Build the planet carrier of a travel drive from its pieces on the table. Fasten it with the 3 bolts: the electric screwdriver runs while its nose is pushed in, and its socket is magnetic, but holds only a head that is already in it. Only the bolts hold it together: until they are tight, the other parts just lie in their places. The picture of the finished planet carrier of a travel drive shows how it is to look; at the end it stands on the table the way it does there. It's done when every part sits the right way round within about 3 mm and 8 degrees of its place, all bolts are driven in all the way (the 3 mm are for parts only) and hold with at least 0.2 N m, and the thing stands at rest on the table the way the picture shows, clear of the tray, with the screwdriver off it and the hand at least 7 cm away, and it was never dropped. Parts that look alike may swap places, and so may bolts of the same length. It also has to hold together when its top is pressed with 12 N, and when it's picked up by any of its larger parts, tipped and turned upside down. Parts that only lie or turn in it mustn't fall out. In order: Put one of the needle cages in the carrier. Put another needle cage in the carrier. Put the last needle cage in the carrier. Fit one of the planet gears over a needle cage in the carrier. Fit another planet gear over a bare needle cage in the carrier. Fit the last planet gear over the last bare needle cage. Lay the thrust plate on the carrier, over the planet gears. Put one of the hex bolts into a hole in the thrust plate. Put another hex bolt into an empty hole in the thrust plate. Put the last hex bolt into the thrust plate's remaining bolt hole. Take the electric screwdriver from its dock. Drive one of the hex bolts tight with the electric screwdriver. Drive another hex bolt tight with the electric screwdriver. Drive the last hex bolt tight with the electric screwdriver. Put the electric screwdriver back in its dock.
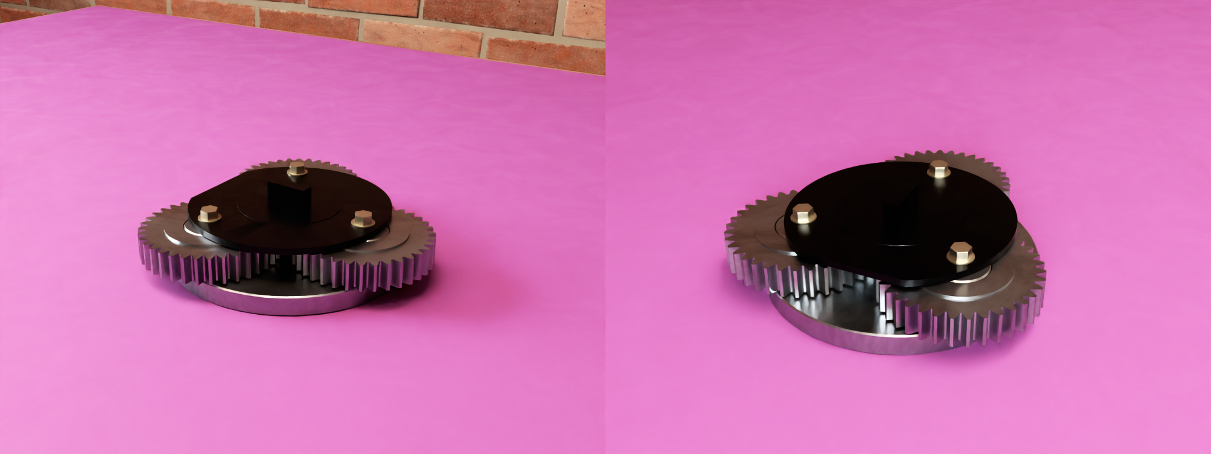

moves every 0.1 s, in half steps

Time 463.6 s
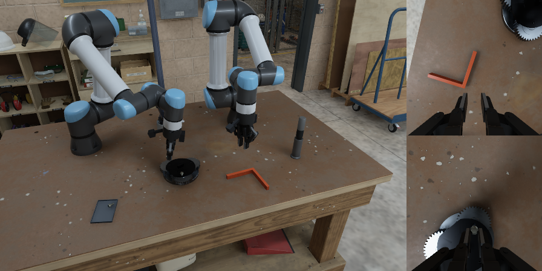C532 R462686509484598508499492600013 L540671508500600500437500578024

R502514505
R499506502499500502500
R498500499
hold
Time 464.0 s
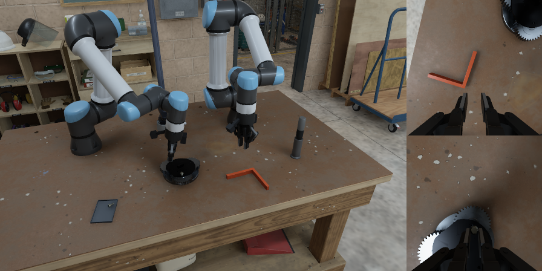C532 R462687510482598507499493600013 L540671508500600500437500577024

hold
hold
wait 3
R500504500
R498510499
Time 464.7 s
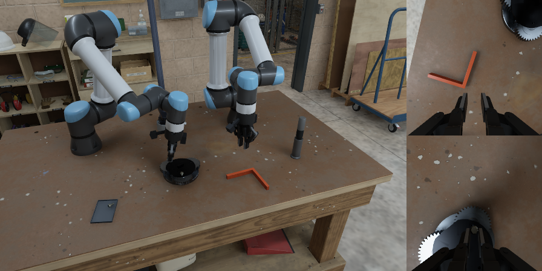C532 R462688510482598507499493600013 L540671508500600500437500578024

R496512498
R496512498499500497500
R498510499
R498506499
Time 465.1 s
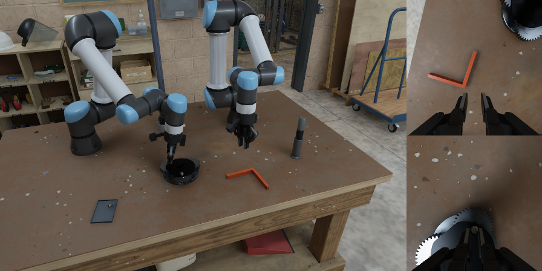C532 R461690510483598507499493600013 L540671508500600500437500578024

R498504499
R498502499
R496502500
hold
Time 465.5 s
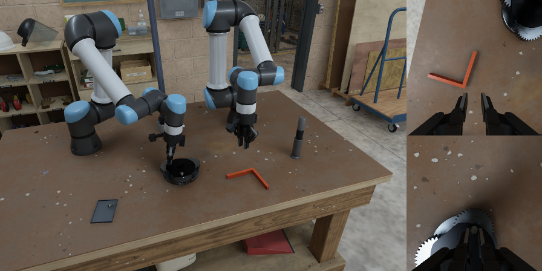C532 R461691510483598507499493600013 L540671508500600500437500578024

R496502500501500503500
R497502501499500511500
R500502500500500520500
R503502499499500526500
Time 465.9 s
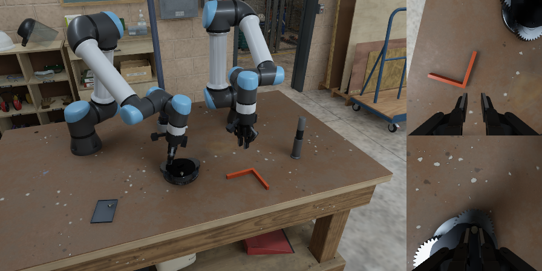C532 R461691510474596507500493600013 L540671508500600500437500578024

R504504500500500529500
R506506501500500529500
R506506501499500526500
R506508501499500522500
